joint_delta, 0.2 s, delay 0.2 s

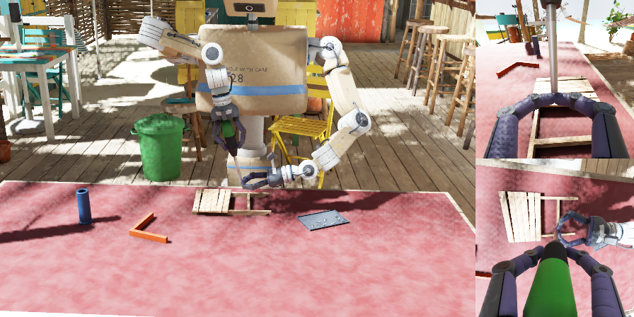R joints 112 11 -109 107 -57 15 98, 348 -54 235, 0 20 -98, 0 98 20, 28, tips 0 -23 146, 0 22 146. L joints 33 23 -60 73 -41 24 109, 350 -24 97, 1 -97 -25, -100 -1 0, 0, tips 0 6 130, 0 -6 131. Torso joints 540. Base. Camera 1936 49 828, -93 -5 -37, -5 100 0

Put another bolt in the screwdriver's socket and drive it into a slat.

R494499498501502492501485t500527489i500459476 L501500500500500500501500t500497498i500506496 B500500500
